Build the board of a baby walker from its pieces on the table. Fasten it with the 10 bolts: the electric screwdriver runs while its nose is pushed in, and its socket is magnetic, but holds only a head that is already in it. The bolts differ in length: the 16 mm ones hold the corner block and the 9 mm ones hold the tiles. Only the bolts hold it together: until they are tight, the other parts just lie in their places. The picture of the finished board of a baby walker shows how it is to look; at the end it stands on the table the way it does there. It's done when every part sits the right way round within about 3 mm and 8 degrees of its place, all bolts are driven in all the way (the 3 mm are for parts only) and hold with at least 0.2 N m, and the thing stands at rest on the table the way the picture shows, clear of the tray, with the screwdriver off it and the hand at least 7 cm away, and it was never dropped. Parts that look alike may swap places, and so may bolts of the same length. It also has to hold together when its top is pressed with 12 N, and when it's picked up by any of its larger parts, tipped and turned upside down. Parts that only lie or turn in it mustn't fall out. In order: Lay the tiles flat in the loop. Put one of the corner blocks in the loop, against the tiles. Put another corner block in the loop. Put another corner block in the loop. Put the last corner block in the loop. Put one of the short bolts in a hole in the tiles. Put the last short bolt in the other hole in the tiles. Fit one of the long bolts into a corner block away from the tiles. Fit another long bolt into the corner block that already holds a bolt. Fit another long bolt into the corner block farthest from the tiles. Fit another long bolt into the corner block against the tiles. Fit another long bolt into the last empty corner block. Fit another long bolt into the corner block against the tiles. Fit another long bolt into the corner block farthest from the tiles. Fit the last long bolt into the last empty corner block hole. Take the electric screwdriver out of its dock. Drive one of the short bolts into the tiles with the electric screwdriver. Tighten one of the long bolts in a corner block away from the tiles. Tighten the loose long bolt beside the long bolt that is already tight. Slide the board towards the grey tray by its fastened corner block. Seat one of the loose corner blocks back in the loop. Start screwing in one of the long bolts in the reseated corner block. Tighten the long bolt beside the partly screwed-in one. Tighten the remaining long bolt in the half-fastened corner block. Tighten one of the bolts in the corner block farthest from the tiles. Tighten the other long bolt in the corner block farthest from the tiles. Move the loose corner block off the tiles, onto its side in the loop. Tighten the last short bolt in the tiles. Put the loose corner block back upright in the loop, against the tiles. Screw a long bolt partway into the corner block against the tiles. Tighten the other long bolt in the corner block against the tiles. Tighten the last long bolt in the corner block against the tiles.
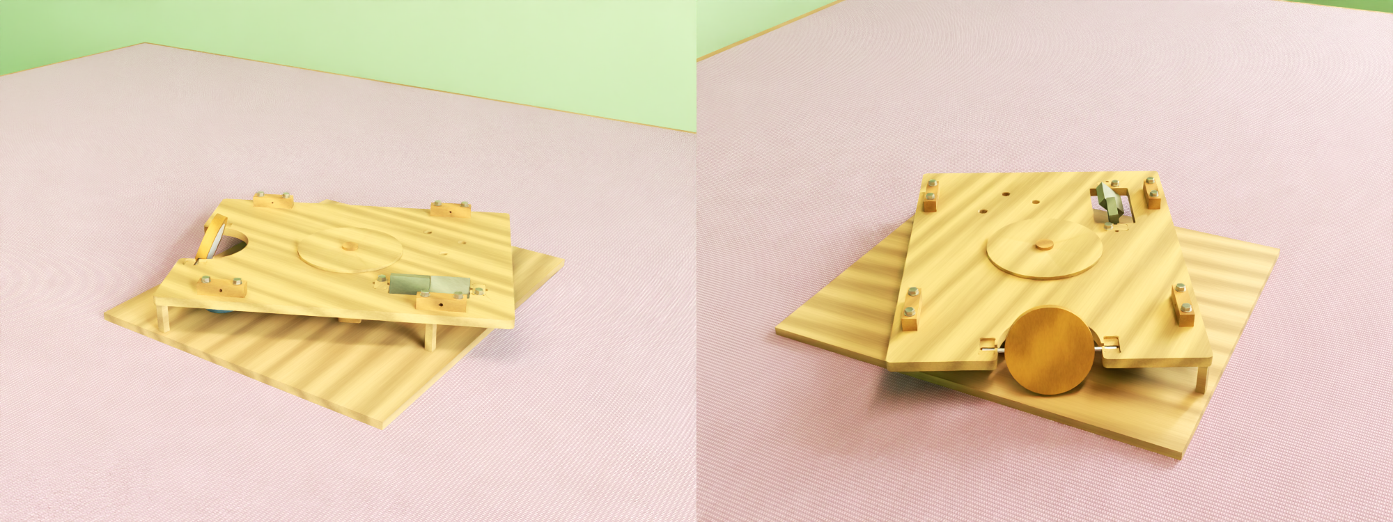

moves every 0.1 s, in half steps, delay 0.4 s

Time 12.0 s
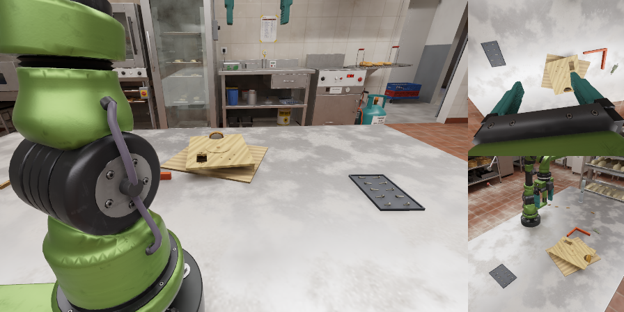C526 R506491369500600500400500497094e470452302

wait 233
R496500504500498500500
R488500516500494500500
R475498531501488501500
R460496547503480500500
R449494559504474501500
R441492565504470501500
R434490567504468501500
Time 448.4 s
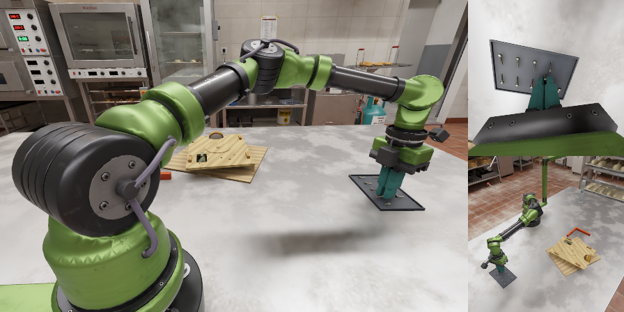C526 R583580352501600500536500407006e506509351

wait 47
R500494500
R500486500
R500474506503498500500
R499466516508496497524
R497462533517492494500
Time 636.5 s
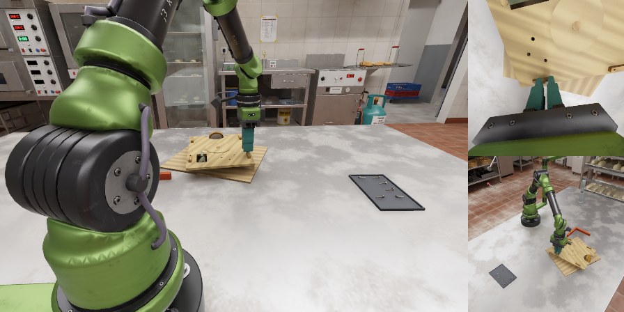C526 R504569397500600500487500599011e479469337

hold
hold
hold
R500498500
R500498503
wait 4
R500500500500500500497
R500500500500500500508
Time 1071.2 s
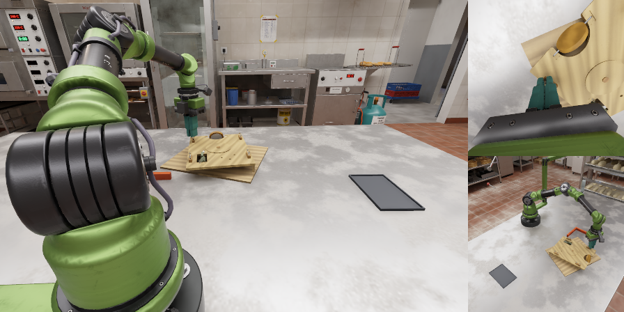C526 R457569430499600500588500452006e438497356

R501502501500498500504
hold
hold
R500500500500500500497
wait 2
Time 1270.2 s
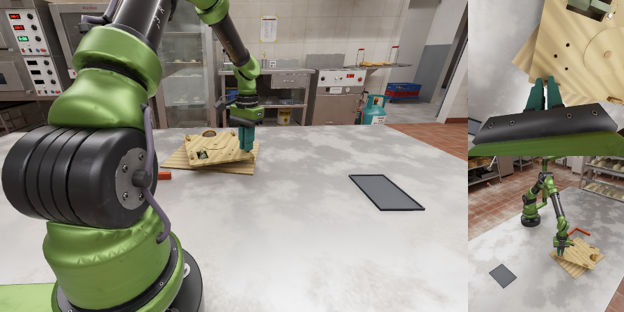C526 R504571401500600500427500569011e475472342

R504500498499422499500
R506500500500422500500
R504500501500422500500
R503500503500422500500
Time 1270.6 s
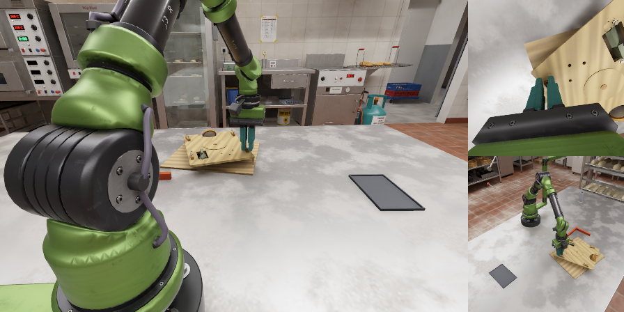C526 R505571401500600500402500518011e479471340

R503500503500424500500
R503500503500424500500
R503500503500422500500
R502500504500422500500
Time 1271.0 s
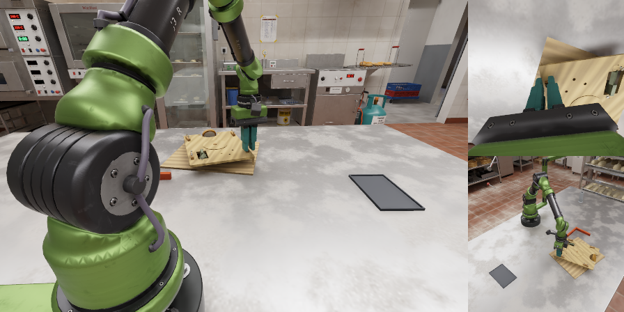C526 R505571401501600500408501462011e483472339

R502500504500422500500
R502500504500422500500
R499500504500424500500
R499500504500424500500
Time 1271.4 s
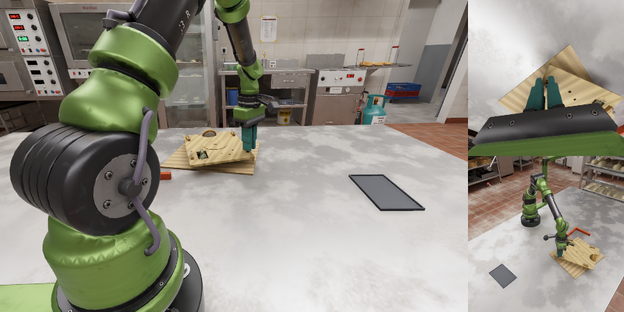C526 R506570401500600500443500418011e487472338

R500500503500422500500
R500500503500422500500
R497500503500428500500
R497500503500442500500
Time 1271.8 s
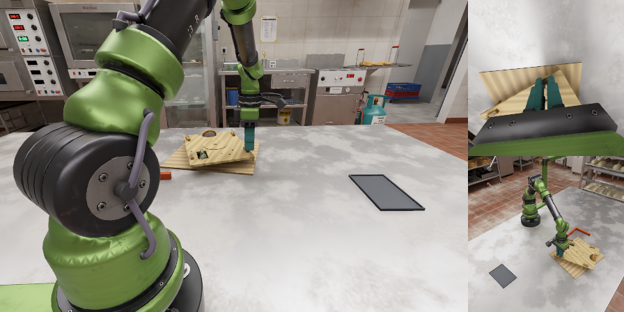C526 R506571402500600500497500400011e491473337

R499500501500460500500
R501500501500480500500
hold
hold
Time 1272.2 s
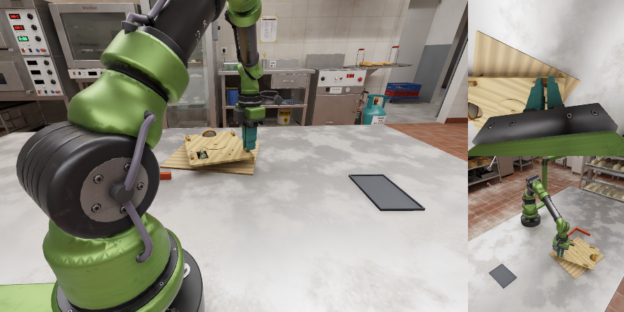C526 R506571403500600500550500414011e494474336

R499500499500500500500
hold
hold
hold
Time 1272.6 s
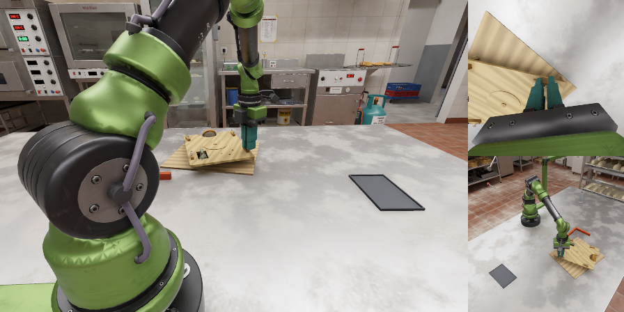C526 R506570403500600500566500425011e495475336

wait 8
R500500500500500500497
R500500500500500500508
hold
R500500503500500500497
hold
R500500500500500500497
hold
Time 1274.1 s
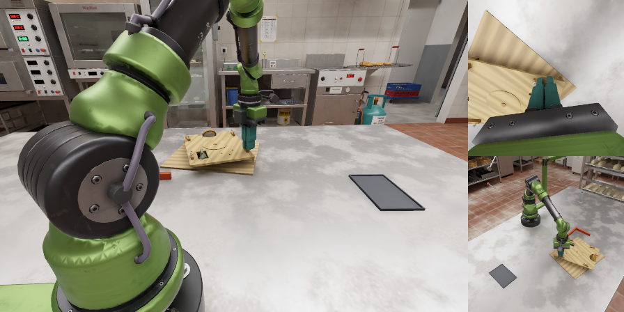C526 R506570403500600500566500425007e495475336

hold
R500500500500508500500
R500500500500522500500
R501500499500540500500
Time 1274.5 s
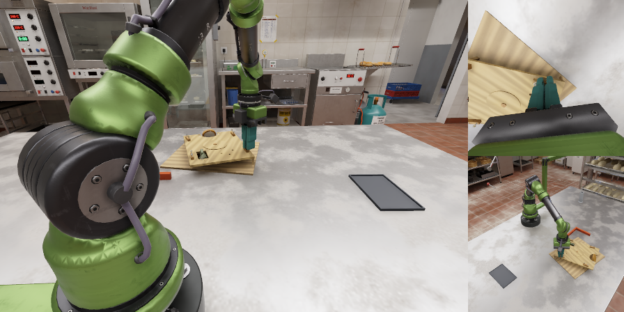C526 R506570403500600500566500425006e495475336

R501502496500560500500
R501502496500574500500
R501502496500578500500
R498502496500578500500
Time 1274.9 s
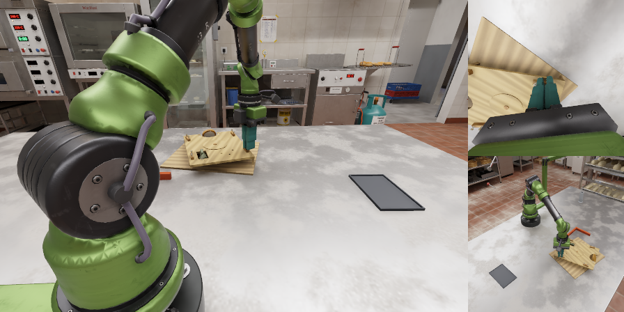C526 R506570403500600500557500418006e495475336

R498502496500576500500
R497502497500576500500
R497502497500578500500
R497502497500578500500
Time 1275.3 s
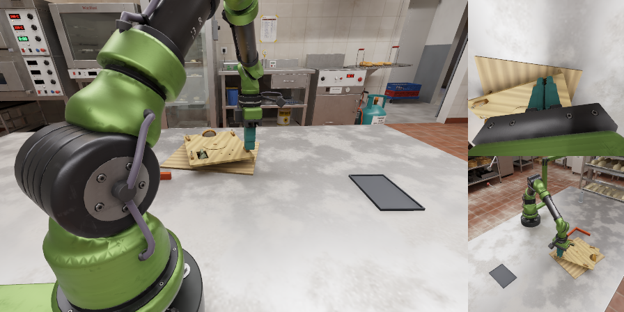C526 R506570402500600500507500400006e492474337

R497500497500578500500
R497500497500578500500
R497500497500578500500
R496500499501576501500
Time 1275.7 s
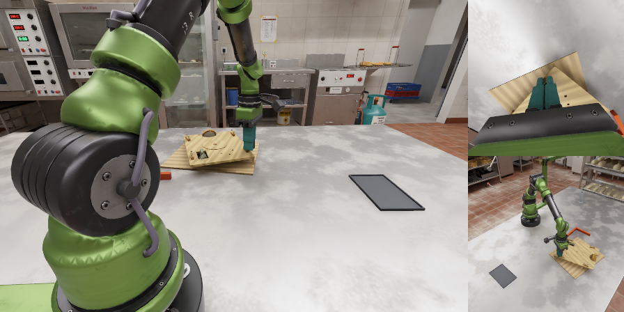C526 R506570402501600500452501412006e488472338

R496500499501576501500
R496500499500578500500
R496500499500578500500
R496502502500578500500
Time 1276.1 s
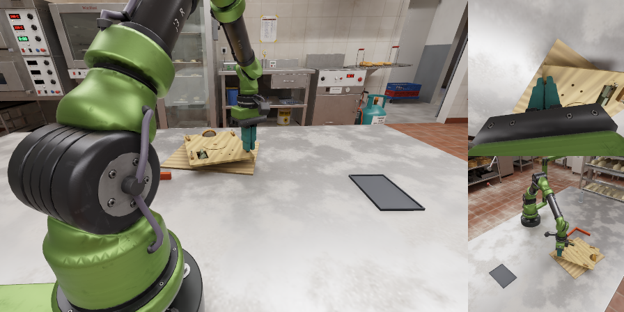C526 R505570401501600500412501452006e484472339

R496502502500578500500
R496502502500576500500
R497502503501576501500
R497502503501578501500
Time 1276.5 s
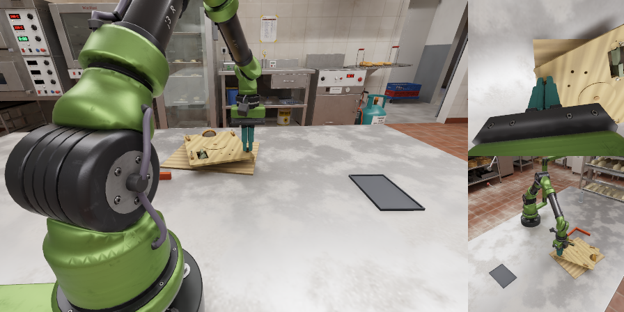C526 R504570401501600500400501508006e480471340

R497502503500578500500
R497502503500578500500
R499502504500578500500
R500500503500578500500
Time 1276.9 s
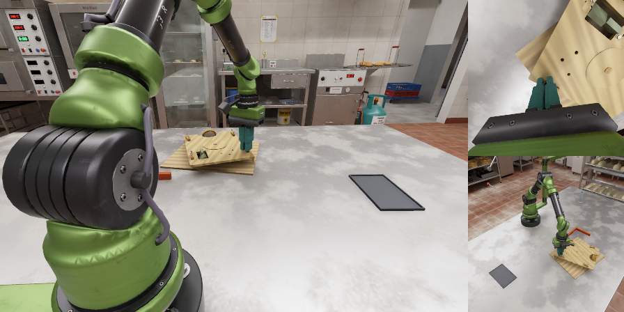C526 R504571401500600500420500560006e476472341

R500500503500576500500
R500500503501570499500
R500500503501556499500
R500500500500536500505
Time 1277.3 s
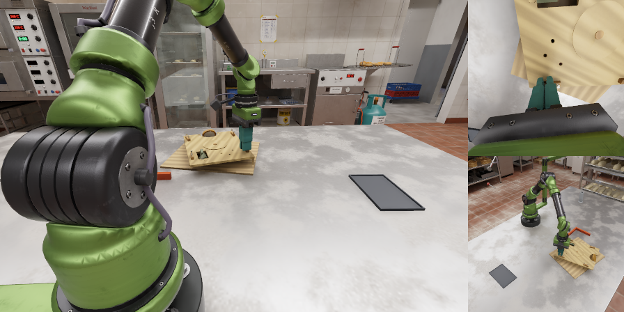C526 R503571402500600499466500594006e471473343

R500500500500516500500
hold
hold
hold
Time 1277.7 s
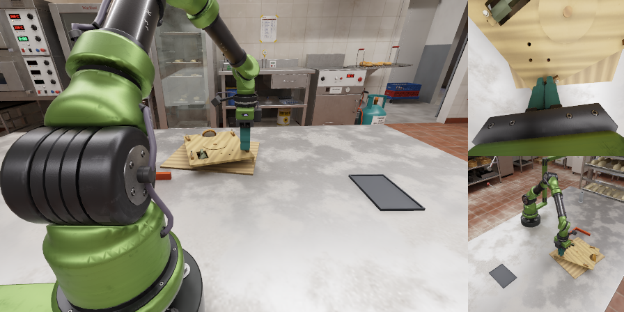C526 R503571402500600500512500599006e468474345

hold
R500500500500492500500
R500500500500478500500
R500500497500460500500
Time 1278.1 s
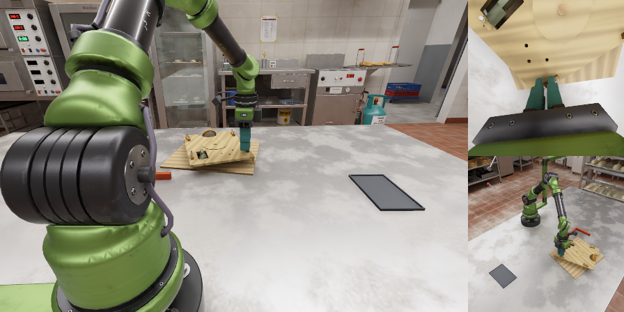C526 R503571402500600500516500599011e467474345

R501500496500440500500
R503500497499426499500
R503500497499422499500
R501500499500422500500
